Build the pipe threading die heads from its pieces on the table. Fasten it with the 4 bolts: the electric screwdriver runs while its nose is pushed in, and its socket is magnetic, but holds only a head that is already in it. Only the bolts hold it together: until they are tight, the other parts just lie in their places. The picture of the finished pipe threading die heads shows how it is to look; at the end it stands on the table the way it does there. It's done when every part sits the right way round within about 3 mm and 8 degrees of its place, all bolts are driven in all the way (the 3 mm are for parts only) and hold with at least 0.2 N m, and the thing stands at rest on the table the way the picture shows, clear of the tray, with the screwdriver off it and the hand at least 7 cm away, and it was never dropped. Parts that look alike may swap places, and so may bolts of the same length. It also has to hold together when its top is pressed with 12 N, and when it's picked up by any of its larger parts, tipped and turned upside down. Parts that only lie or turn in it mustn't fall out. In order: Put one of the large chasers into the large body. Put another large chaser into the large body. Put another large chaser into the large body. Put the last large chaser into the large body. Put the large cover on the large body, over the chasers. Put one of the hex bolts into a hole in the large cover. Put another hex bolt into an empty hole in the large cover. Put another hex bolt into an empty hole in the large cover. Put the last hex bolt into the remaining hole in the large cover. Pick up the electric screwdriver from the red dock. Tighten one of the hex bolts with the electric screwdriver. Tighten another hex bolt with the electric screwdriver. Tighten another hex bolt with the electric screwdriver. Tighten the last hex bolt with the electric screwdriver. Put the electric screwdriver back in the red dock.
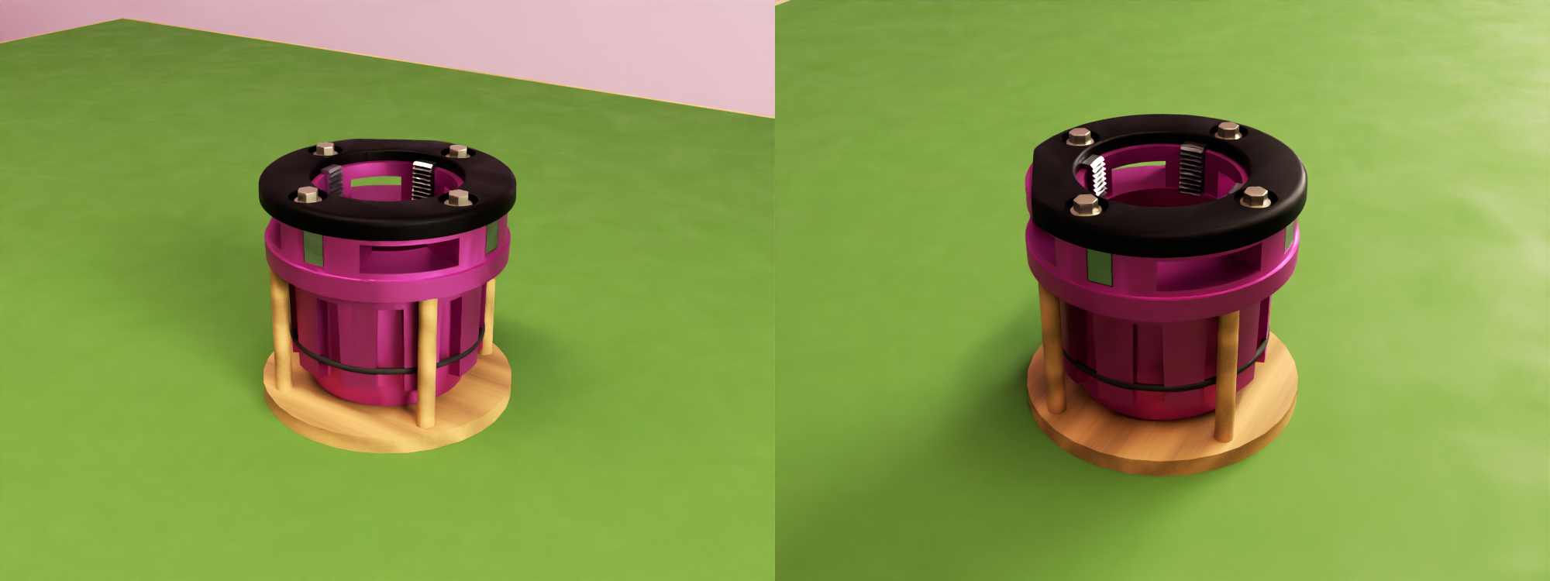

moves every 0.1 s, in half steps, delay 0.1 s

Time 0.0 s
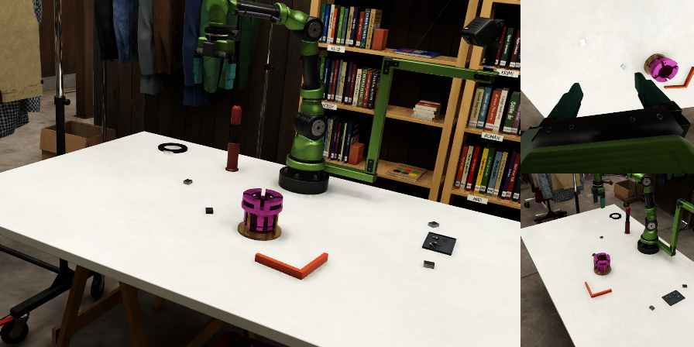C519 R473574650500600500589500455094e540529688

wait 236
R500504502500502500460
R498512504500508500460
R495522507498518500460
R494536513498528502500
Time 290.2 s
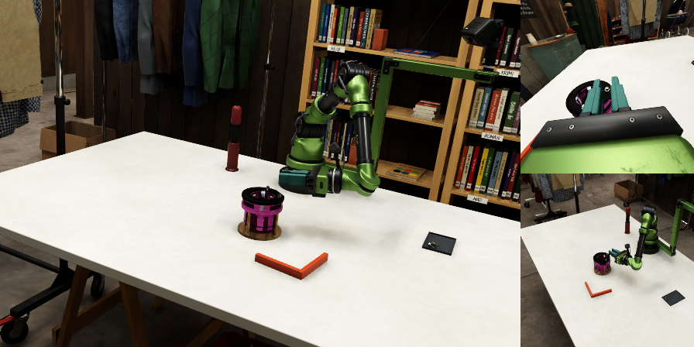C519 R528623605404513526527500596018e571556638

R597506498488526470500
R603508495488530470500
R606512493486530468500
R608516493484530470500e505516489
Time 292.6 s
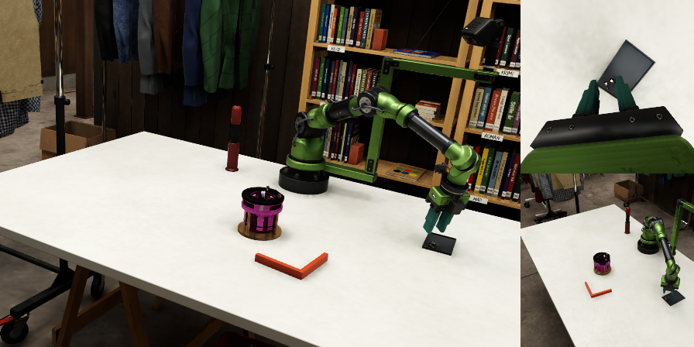C519 R633648594491596526594500533032e587571635

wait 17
R500502500500500500481
R498506502500498500500
R496510501500494500500
R492516503500490500500
R489522505500486500500
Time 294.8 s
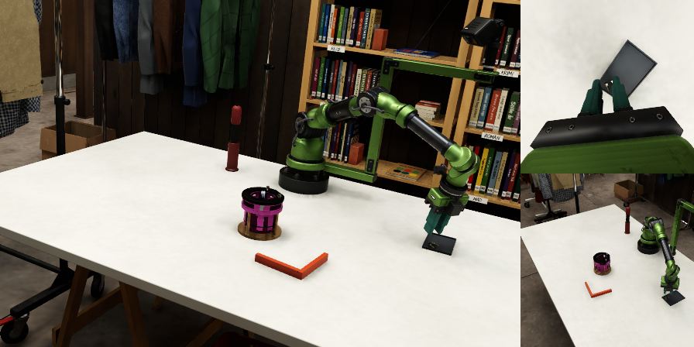C519 R632649595491596526594500535014e587571635

R491526505500486500500
R496526503500490500500
R498522502500494500500
R498518500
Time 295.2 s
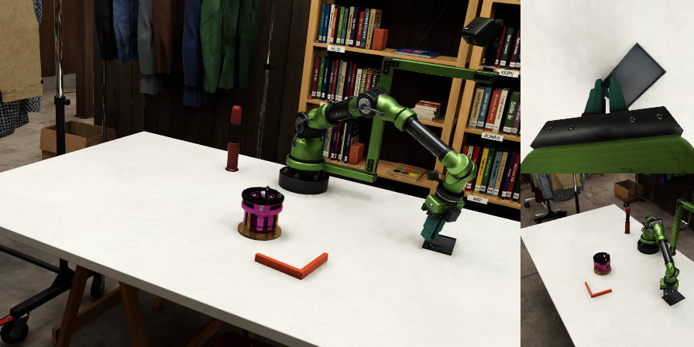C519 R630654596488596525590500544013e587572634

R498512500
R500510500
R500510502500500502487
hold
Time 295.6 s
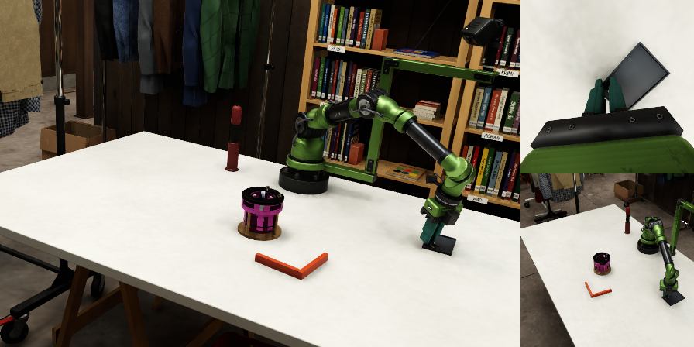C519 R630656595488596525589499545012e587572634

hold
hold
R498512502
hold
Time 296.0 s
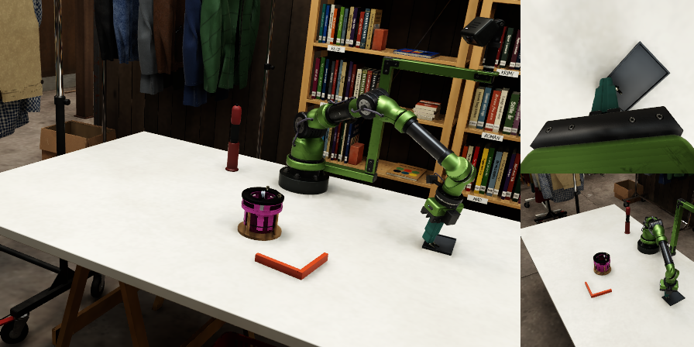C519 R630656595488596524589500545000e587572634

hold
hold
R498510504502500500500
hold
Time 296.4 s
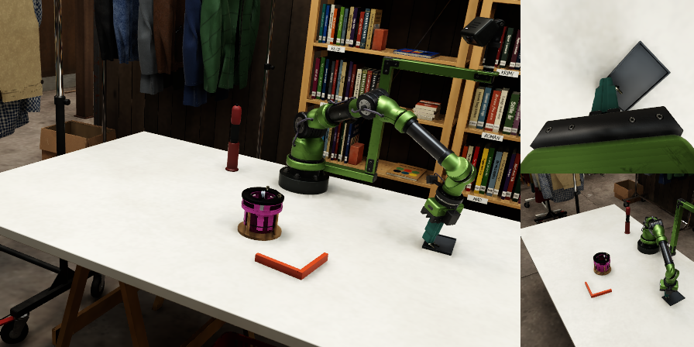C519 R630656595488596524589500545000e587573634

hold
R500510504502500500514
R500510504502500500513
hold
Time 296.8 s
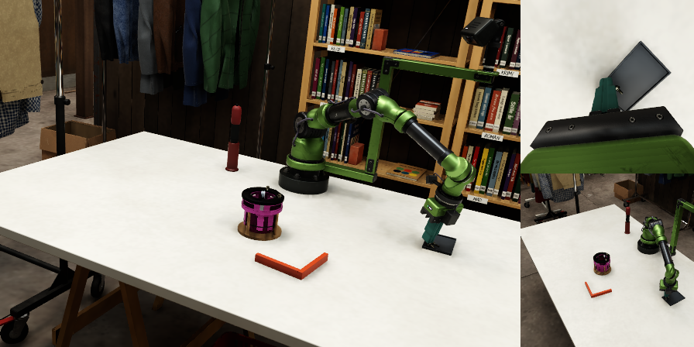C519 R630656595488596524589500545000e587572634

hold
hold
hold
hold
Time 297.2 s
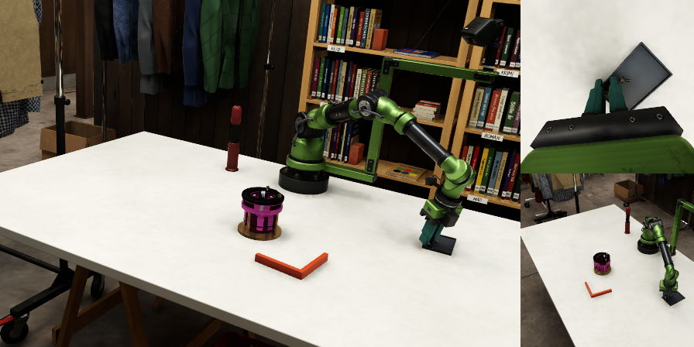C519 R630657596488596525589500545013e587573634

hold
hold
hold
hold
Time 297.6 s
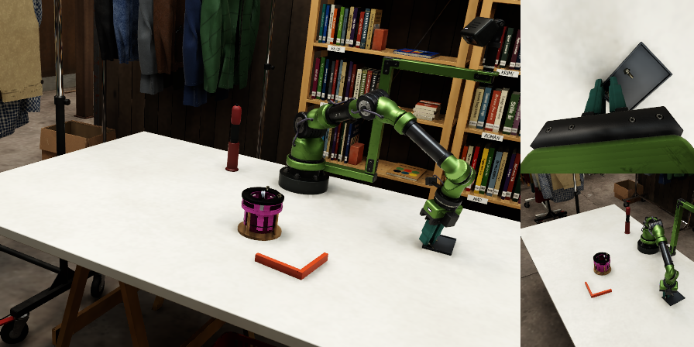C519 R630657596488596525589500545013e587573634

hold
hold
hold
hold
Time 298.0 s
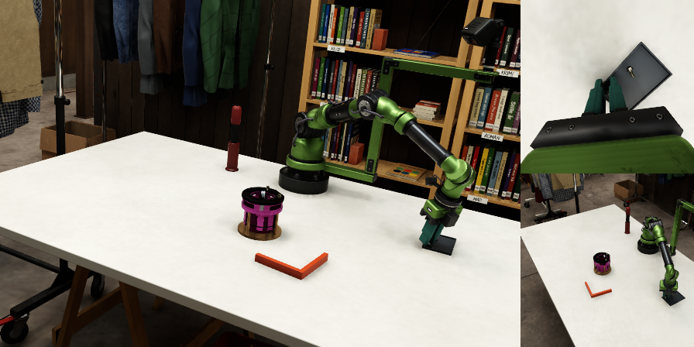C519 R630657596488596525589500545013e587573634

R500498500
R500494500
R502484498500502500500
R504476499500506500500
R506470497500510500500
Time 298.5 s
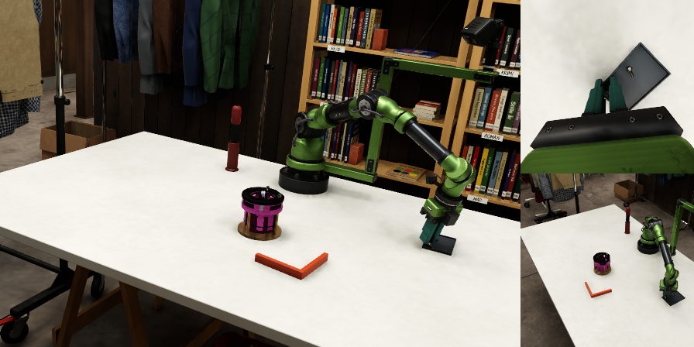C519 R630655595488596525590500544013e587573634

R509468495500514500500
R509472495500514500500
R506482499500510500500
R504490500500506500500
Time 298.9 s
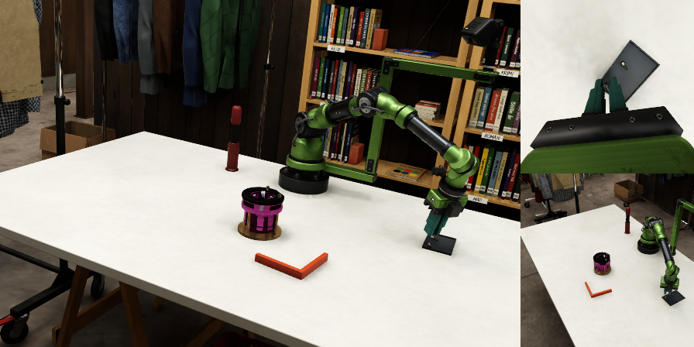C519 R632649595490596526593500536013e587571635

R502496500
hold
hold
hold
R500500500500500500519
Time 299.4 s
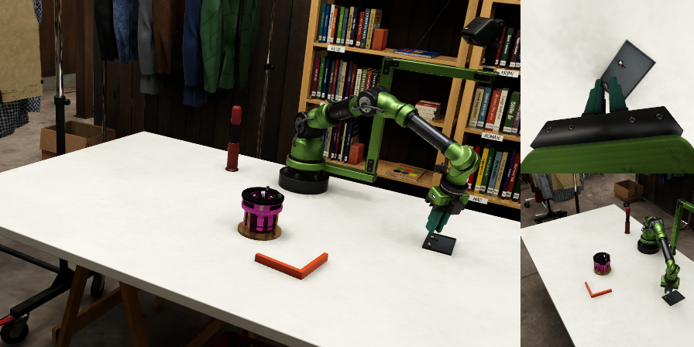C519 R632648595491596526594500533013e587571635

hold
hold
hold
hold
hold
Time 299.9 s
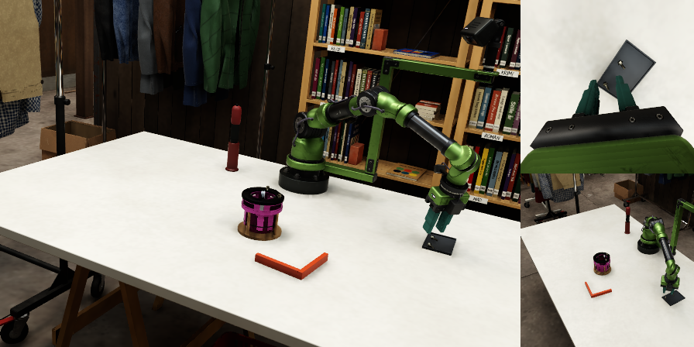C519 R632648595491596526594500533032e587571635

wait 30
R498500500500498500500
R498498502500492500500
R495496505500484500500
R497496510500476500500e496496500
R497494508500466500500
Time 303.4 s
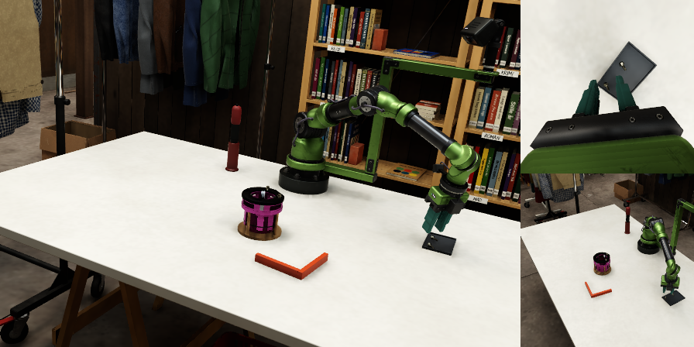C519 R632647595490596526592500539032e587570635

R497492506500458500500e498498500
R500492504500452500500
R500496502500450500500
R504500499500452500500e504506499
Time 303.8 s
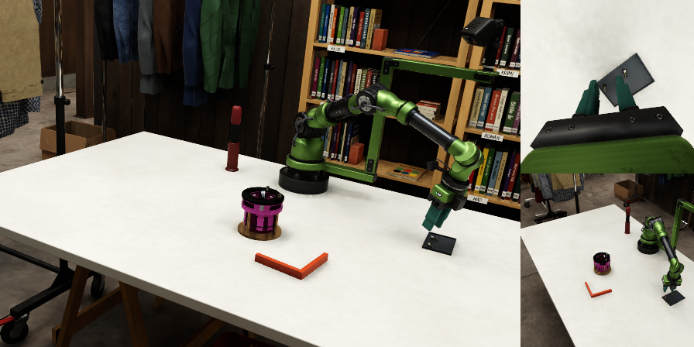C519 R631646596482596521576500565032e587569636

R509502495500460502500
R507504495500470502500
R506506497500478500500
R504508497500488500500
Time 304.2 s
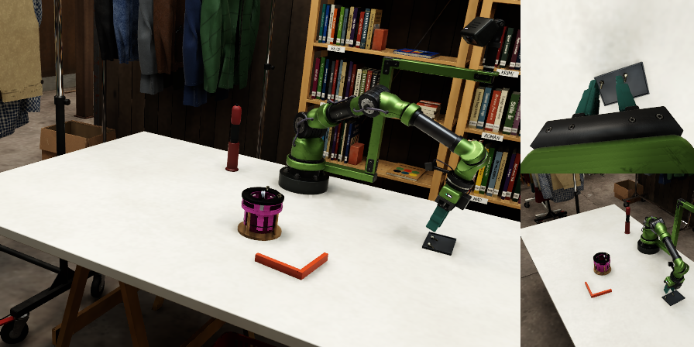C519 R633646596476596515553500585032e589571636

R502508498500496500500
R500506498
hold
hold
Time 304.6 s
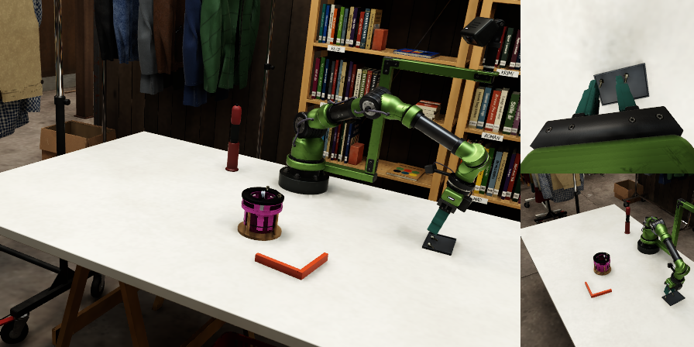C519 R633648595475596514548500588032e589572636

hold
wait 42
R501500504500502500500
R503496510500506500500
R504494517500510500500
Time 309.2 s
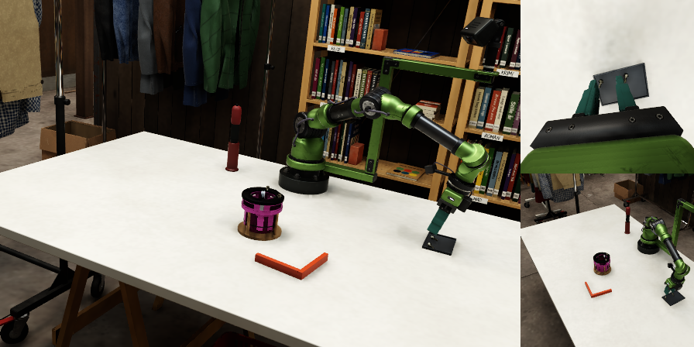C519 R633648596476596514549500587032e589572636

R507494523500514500500
R506498529500518500500
R506500529500520500500
R507500527500518500500
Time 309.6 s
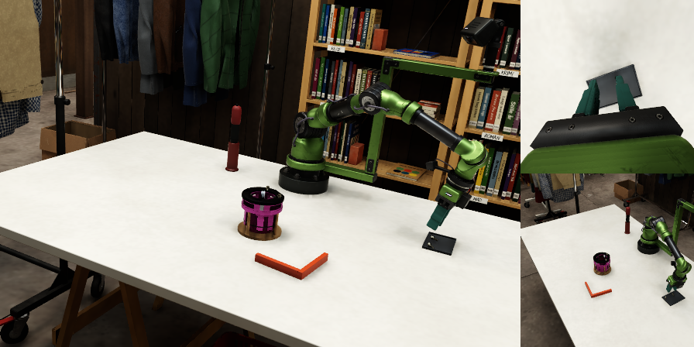C519 R635647602478596517561500580032e588568637

R507502521500516500500
R506504517500512500500
R503506508500506500500
hold
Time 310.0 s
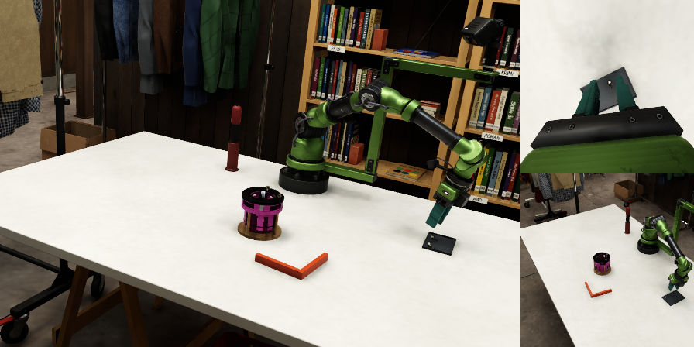C519 R636647605479596518567500574032e588567638

hold
R500502500
hold
hold
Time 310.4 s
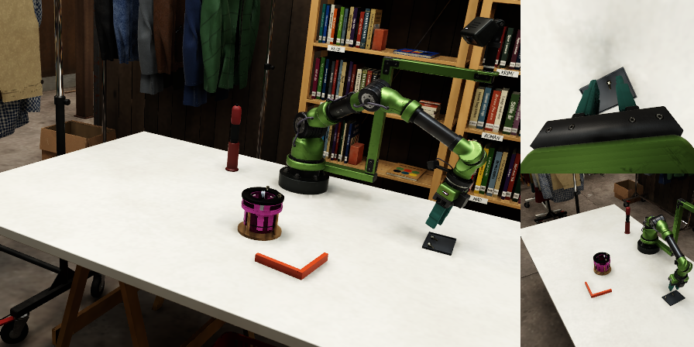C519 R636648606479596519567500574032e588567638

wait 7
R500500500500500500481
R498504502
R498510502
R496516503500502498500e491504491
R493522507
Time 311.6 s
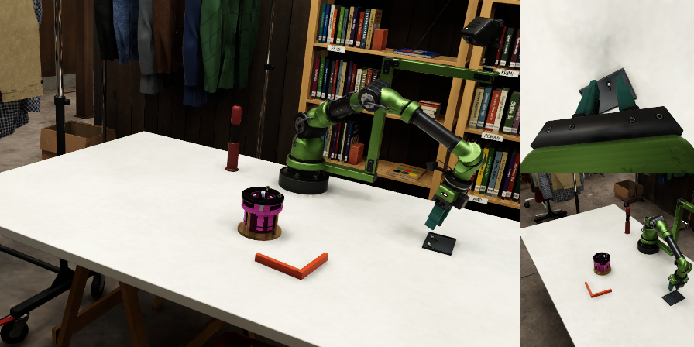C519 R636649606479596519567500574027e588567638

R495526507500502500500
R498526504
R498524502
R498520502
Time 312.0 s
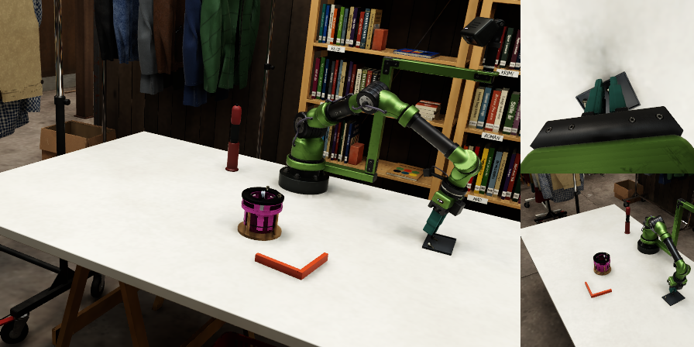C519 R635655607480596519568500573013e587569636

R500512500
R500506500
R500502500
hold
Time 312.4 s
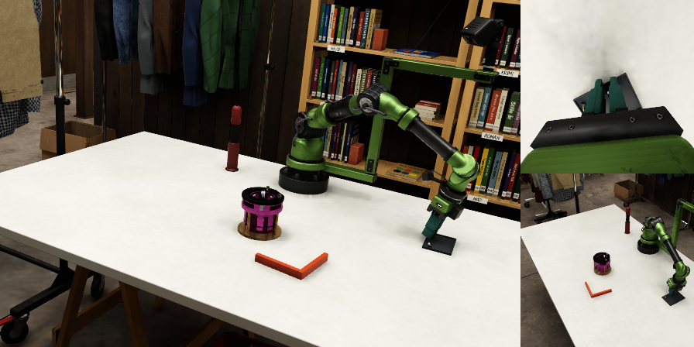C519 R634657607480596519568500573013e587570636

R500500500500500500487
hold
hold
hold
hold
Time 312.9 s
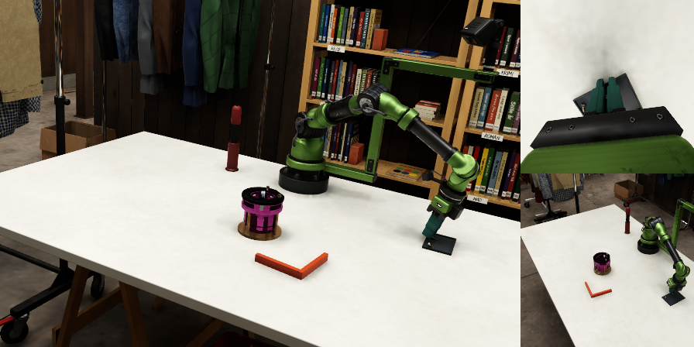C519 R634657607480596519568500573008e587570636

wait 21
R500496500
R500494500
R500488500
R498482500500502500500
R488474501502508502500
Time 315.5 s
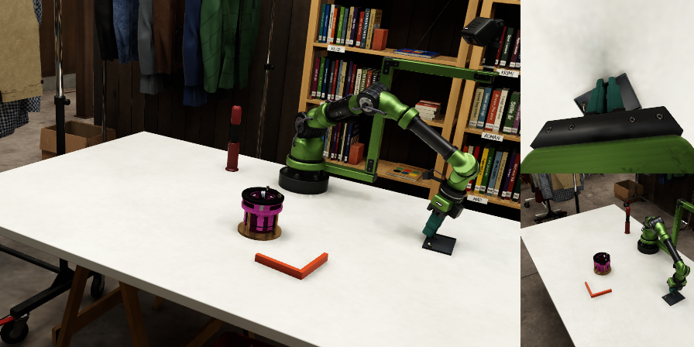C519 R634656607480596519568500573008e587569636

R477466503505514505500
R463458504509522507500
R449454504511530509500
R433452504515540512500
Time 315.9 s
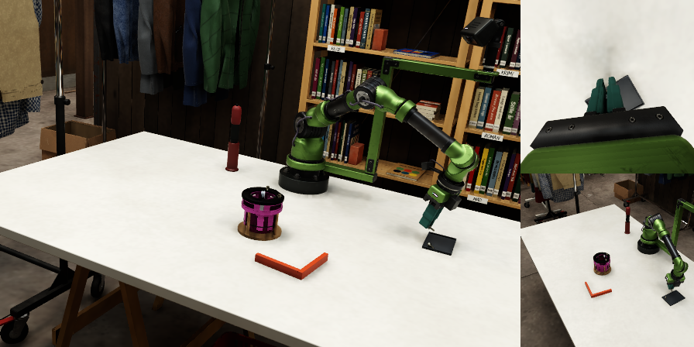C519 R628647608479594526577500563008e582563637

R421450504521548513500
R413448505525554511500
R408448507525558509500
R406452507527558507500
